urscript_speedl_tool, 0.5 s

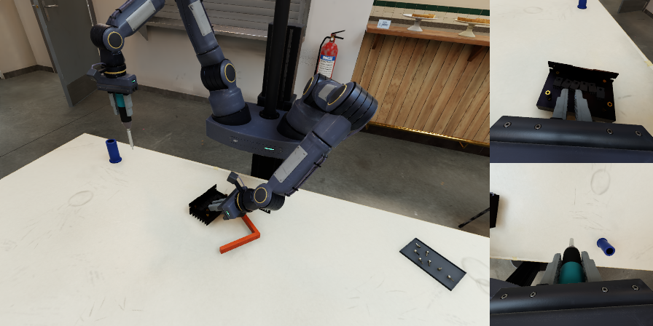R -379 392 824, 0 100 -1, -99 0 16, 33. L -63 625 639, -72 57 40, 49 1 87, 11. Base. Camera 1420, 3 57 82, 100 -6 0

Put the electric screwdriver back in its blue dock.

speedl(in_tool([-0.103, 0.194, -0.007, 0.00, 0.00, -0.24]), a=5) # right
rq_move(200) # right
speedl(in_tool([0.000, 0.000, 0.001, 0.00, 0.00, 0.00]), a=5) # left
rq_move(230) # left
set_base([0.000, 0.000, 0.000])
